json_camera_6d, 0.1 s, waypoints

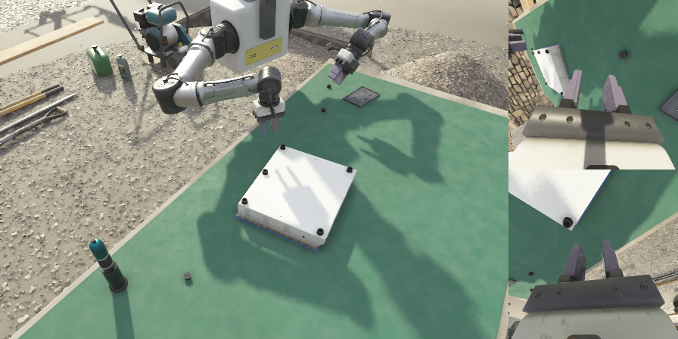R 47 -142 1183, 0 72 70, -94 24 -24, 30. L 325 -366 1403, -55 81 20, 58 20 79, 36. Base. Camera 878, -1 -71 -70
{"right": {"position": [0.047, -0.142, 1.183], "rotation": [0.344, 0.655, -0.673, -0.939, 0.243, -0.244], "gripper": 0.030}, "left": {"position": [0.325, -0.366, 1.403], "rotation": [-0.603, -0.553, 0.575, 0.575, 0.197, 0.794], "gripper": 0.036}, "base": [0.000, 0.000, 0.000]}

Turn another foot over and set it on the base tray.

{"right": {"position": [0.049, -0.163, 1.197], "rotation": [0.354, 0.657, -0.666, -0.935, 0.253, -0.248], "gripper": 0.030}, "left": {"position": [0.319, -0.358, 1.405], "rotation": [-0.595, -0.557, 0.579, 0.662, 0.069, 0.746], "gripper": 0.037}, "base": [0.001, 0.000, 0.000]}
